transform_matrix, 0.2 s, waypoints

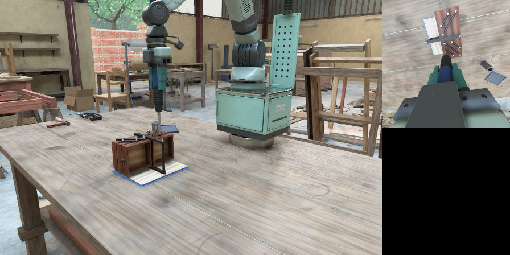R 448 -81 285, 0 0 -100, 2 -100 0, 31. Camera 1030 668 389, -68 -69 -26, -71 70 -1
matrix: 1.000 0.020 0.002 0.448 0.020 -1.000 0.002 -0.081 0.002 -0.002 -1.000 0.285; gripper: 0.031

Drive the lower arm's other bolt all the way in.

matrix: 1.000 0.020 0.001 0.448 0.020 -1.000 0.004 -0.081 0.001 -0.004 -1.000 0.285; gripper: 0.000
